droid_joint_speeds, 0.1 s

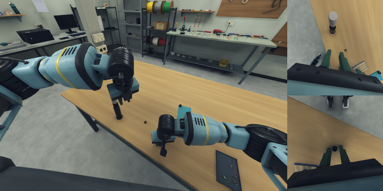R joints 86 25 -93 106 -117 83 -106, 391 -64 18, -1 0 -100, -17 99 1, 26. L joints 118 31 -87 112 -97 100 -65, 473 131 271, 22 15 -96, 58 -82 0, 26. Torso joints 443. Base. Camera 175 9 600, 72 8 -69, 11 -99 0

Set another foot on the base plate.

[-0.02, 0.00, -0.01, -0.02, -0.02, -0.02, 0.00, 0.76, 0.00, 0.00, 0.00, 0.00, 0.00, 0.00, 0.00, 0.76, 0.000, 0.000, 0.000, 0.00]
